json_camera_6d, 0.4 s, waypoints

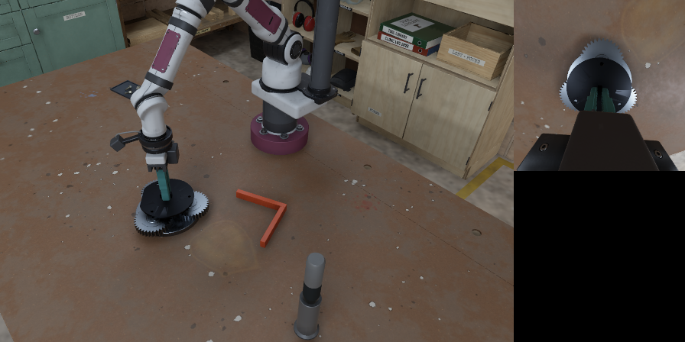R -211 50 1010, 0 76 65, 3 65 -76, 8. Camera 758, 0 -76 -65
{"arm": {"position": [-0.211, 0.050, 1.010], "rotation": [1.000, -0.019, 0.022, 0.029, 0.651, -0.759], "gripper": 0.008}}

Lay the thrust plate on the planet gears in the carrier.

{"arm": {"position": [-0.211, 0.052, 1.011], "rotation": [1.000, -0.018, 0.021, 0.028, 0.650, -0.759], "gripper": 0.000}}
